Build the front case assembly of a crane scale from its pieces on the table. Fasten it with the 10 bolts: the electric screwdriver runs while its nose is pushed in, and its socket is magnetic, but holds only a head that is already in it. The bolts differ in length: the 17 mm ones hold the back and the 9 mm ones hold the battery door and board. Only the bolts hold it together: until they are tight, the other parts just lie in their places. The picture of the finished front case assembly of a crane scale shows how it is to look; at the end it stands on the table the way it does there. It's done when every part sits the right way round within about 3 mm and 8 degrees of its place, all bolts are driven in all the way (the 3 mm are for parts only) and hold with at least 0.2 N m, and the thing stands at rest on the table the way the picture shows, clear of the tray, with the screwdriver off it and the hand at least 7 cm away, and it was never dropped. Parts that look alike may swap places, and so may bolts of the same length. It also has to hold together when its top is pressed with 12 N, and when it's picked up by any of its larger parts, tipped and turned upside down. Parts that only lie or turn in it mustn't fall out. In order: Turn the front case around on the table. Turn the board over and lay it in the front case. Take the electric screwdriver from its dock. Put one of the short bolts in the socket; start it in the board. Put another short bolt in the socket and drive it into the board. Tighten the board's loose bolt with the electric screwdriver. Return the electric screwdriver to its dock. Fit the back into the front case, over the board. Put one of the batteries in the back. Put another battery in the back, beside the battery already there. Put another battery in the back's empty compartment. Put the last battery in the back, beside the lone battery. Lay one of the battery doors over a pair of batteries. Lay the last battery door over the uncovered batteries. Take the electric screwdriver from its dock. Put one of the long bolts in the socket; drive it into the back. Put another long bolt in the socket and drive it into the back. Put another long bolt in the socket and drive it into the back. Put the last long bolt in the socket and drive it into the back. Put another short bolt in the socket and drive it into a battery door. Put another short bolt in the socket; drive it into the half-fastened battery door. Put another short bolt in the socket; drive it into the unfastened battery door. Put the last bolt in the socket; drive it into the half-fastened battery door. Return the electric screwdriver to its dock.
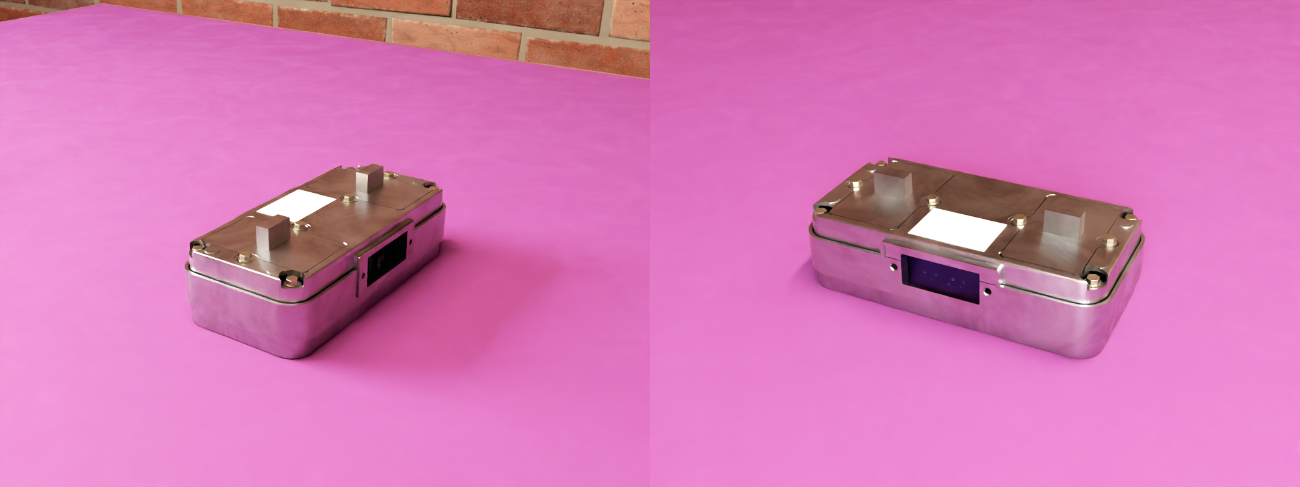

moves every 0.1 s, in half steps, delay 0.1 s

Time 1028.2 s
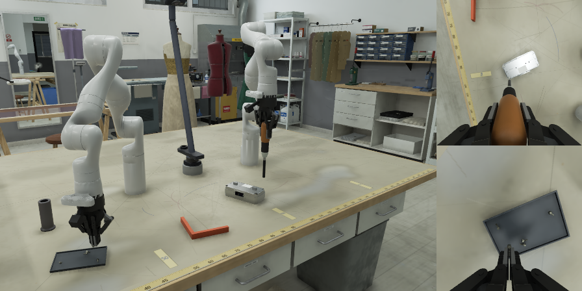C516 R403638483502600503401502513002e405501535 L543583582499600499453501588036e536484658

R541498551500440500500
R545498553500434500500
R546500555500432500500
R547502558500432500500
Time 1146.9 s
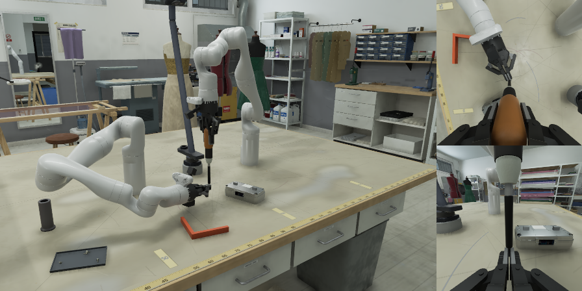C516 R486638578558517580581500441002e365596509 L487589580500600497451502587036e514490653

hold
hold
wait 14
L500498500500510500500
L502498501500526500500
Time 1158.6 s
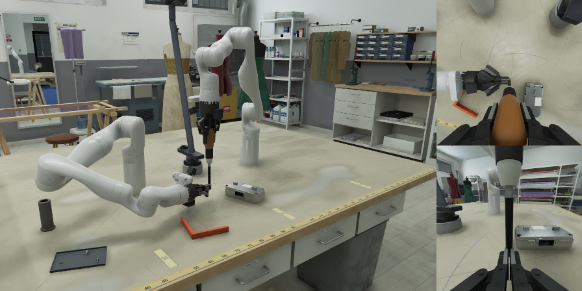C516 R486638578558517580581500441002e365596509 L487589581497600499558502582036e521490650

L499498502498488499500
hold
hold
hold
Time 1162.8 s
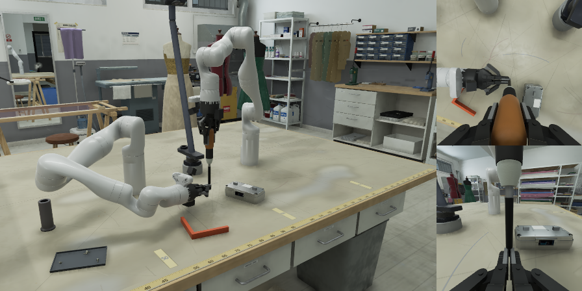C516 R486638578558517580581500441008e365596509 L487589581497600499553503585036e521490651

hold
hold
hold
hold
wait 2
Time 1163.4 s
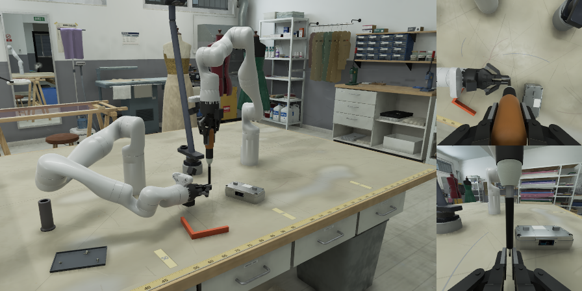C516 R486638578558517580581500441008e365596509 L487589581497600499553503584036e521490651

hold
hold
hold
hold
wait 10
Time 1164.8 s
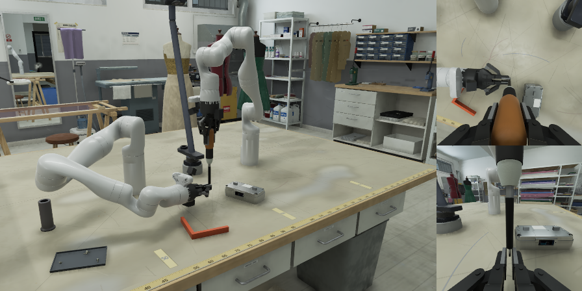C516 R486638578558517580581500441008e365596509 L487589581497600499553503584036e521490651

hold
hold
hold
hold
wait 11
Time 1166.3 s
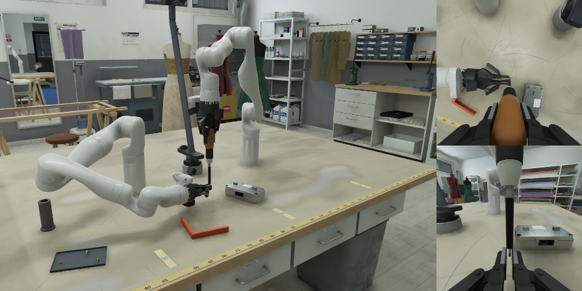C516 R486638578558517580581500441008e365596509 L487589581497600499553503584036e521490651

hold
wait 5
L503496504
L510492512
L519486519500492500500
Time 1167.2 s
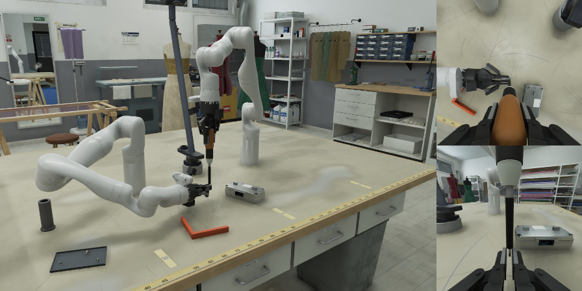C516 R486638578558517580581500441008e365596509 L487589581497600499553503584036e521489652

L528486524501474498500
L531488523501458498500
L530494520502448501500
R504500500499500502500 L529496517502444501500
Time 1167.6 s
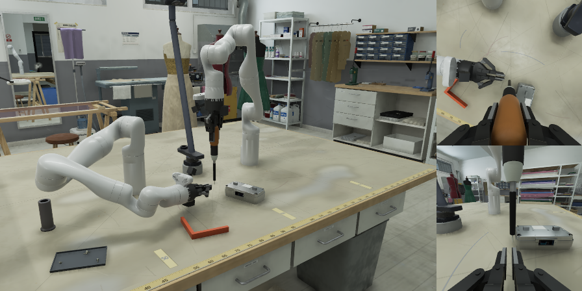C516 R486638578558517580581500441008e365596509 L493587586498600498533502594036e523486658

R514496498495500504500 L528498515501442498500
R529490497490500506500 L527498516501442498500
R544486493486500511500 L527498516500442500500
R559484490482500513500 L528498515500444500500
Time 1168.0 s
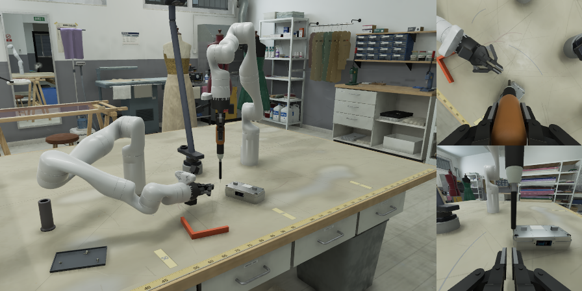C516 R490637577557523579581501441008e372588505 L500587589499600498490502599036e524484662

R574482489478500516500 L525498513500448500500
R581484495475500518500 L520504513500458500500
R584488507474500520500 L512514508500476500500
R578496518475502518500 L504518505500490500500
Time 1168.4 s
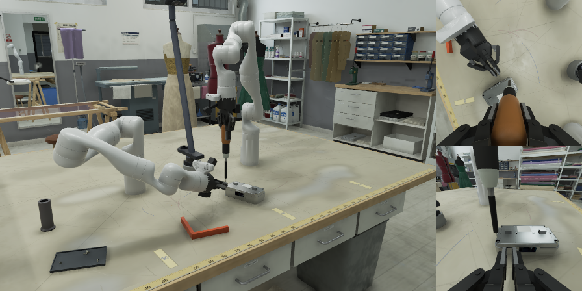C516 R506633576553542574581501441008e397564501 L505588592499600497456502590036e524483665

R566506525478502516500
R548512525483502511500
R528516519 L498496499500500500500
R512516511496500503500
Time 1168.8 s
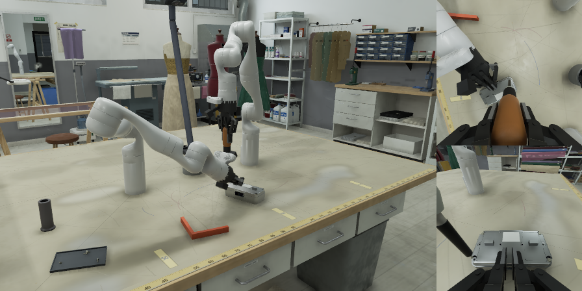C516 R519634580548557566581501441008e416549505 L505590592499600498454502589036e524483665

R503512504
hold
hold
hold
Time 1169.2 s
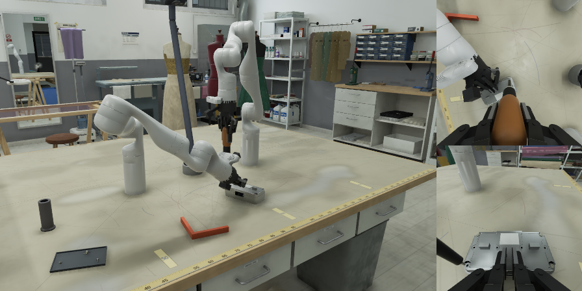C516 R520636581547558566581502441008e418550505 L505590592499600498454502589036e524483665

hold
hold
hold
hold
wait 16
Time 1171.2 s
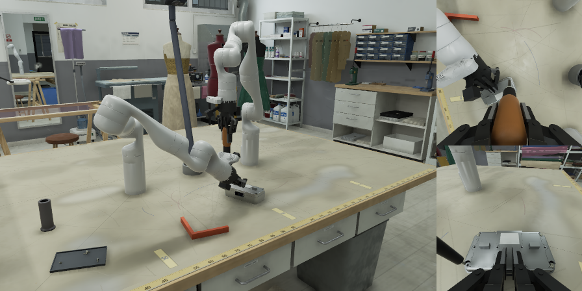C516 R520636581547558566581502441008e418550505 L505590592499600498454502589036e524483665

hold
hold
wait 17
L499498502499500497500
L497500501
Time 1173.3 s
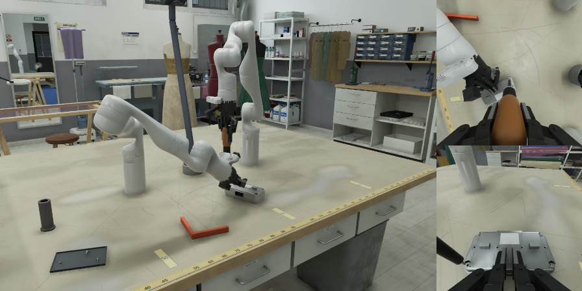C516 R520636581547558566581502441008e418550505 L505590592500600498454502589036e524483665

L497508501
L500512500
hold
hold
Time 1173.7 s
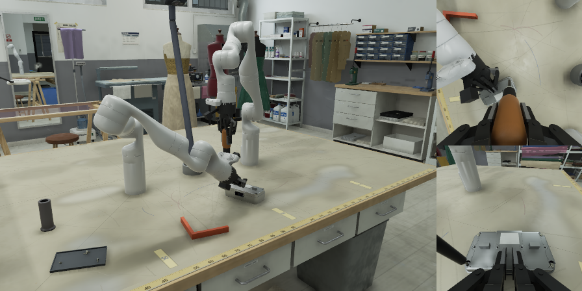C516 R520636581547558566581502441008e418550505 L505592592501600497454502589036e523483664

hold
hold
L500498500
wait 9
L499498502
L499502502
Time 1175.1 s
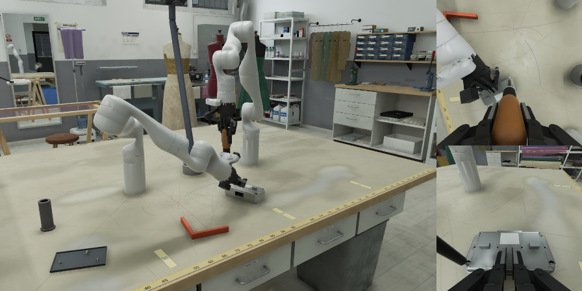C516 R520636581547558566581502441008e418550505 L505592592501600497454503589036e523483664

L499504502
L500504500
L500504500
hold
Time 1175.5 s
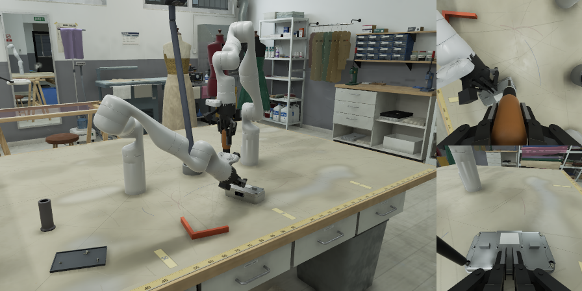C516 R520636581547558566581502441008e418550505 L505593593501600497454503589036e523483664

L500500500
hold
hold
hold
hold
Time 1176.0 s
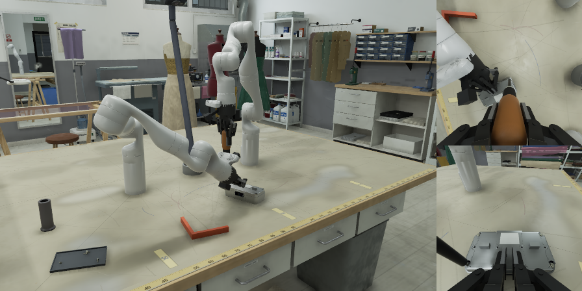C516 R520636581547558566581502441008e418550505 L505594593501600497454503589036e523483664

hold
hold
hold
hold
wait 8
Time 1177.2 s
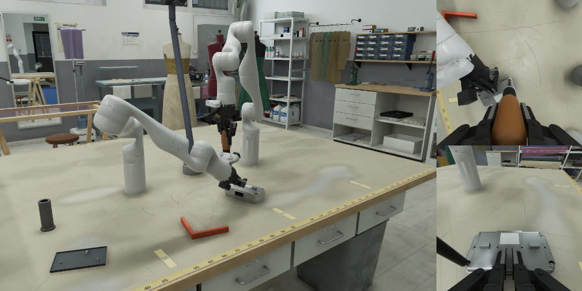C516 R520636581547558566581502441008e418550505 L505594593501600497454503589036e523483664

hold
hold
hold
hold
